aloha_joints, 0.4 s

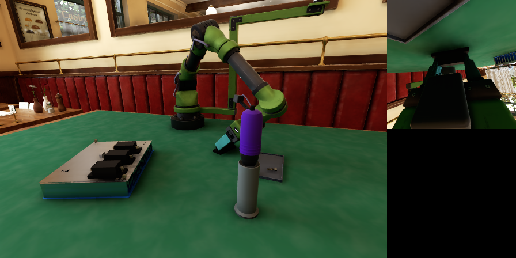R joints -39 54 21 84 -57 111 -33, 232 258 28, -31 -64 -70, 90 -43 0, 57. Camera 831 410 283, -86 -40 -31, -40 91 -4
[-0.681, 0.942, 0.371, 1.470, -0.991, 1.944, -0.578, 0.60]

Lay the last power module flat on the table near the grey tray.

[-0.683, 0.945, 0.371, 1.468, -0.991, 1.944, -0.576, 0.72]
